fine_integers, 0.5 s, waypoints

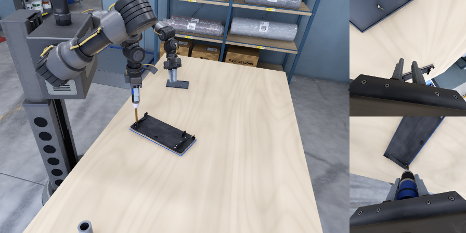R 346 -135 966, 0 0 -100, 17 -99 0, 35. L 555 235 854, 5 -60 -80, 63 -60 49, 22. Base. Camera 402 -1124 1575, 11 80 -59, 99 -9 6
34567,-13466,96600,-31275,-2629,-58,3548,55465,23541,85449,23579,8611,-2242,2165,0,0,0

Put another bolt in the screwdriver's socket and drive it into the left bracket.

34585,-13466,96697,-31276,-2633,-64,2550,57973,29834,84619,20761,18736,-3208,2465,-1,1,7
